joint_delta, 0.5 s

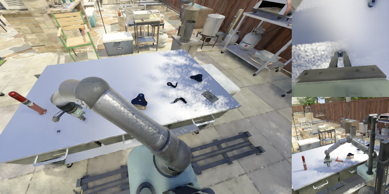R joints -51 48 3 78 -3 54 90, 409 499 18, -1 0 -100, 57 82 0, 15. Torso joints 405. Base. Head -13 52. Camera 6 133 650, 60 -14 -78, -23 -97 0

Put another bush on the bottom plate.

R541426519573486506400493
